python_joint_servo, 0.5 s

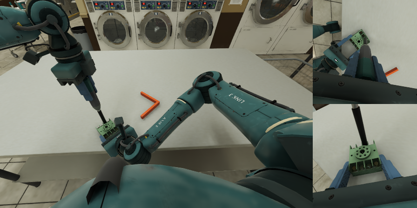R joints 76 12 -117 119 -3 -77 -76, 408 79 20, 78 44 -45, 49 -87 0, 65. L joints 104 29 -90 95 -76 95 137, 457 94 196, -1 -2 -100, 95 -32 0, 28. Torso joints 285. Base. Head -17 46. Camera 105 -24 454, 66 -21 -72, -30 -95 0
right.servo_j([1.326, 0.216, -2.040, 2.069, -0.056, -1.343, -1.320])
right.gripper.move(0.065)
left.servo_j([1.822, 0.512, -1.576, 1.655, -1.323, 1.654, 2.396])
left.gripper.move(0.028)
torso.move(0.285)
base.move(0.000, 0.000, 0.000)
head.move(-0.305, 0.801)

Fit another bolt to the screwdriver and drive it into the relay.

right.servo_j([1.322, 0.214, -2.044, 2.060, -0.051, -1.335, -1.319])
right.gripper.move(0.055)
left.servo_j([1.812, 0.517, -1.582, 1.661, -1.331, 1.644, 2.395])
left.gripper.move(0.000)
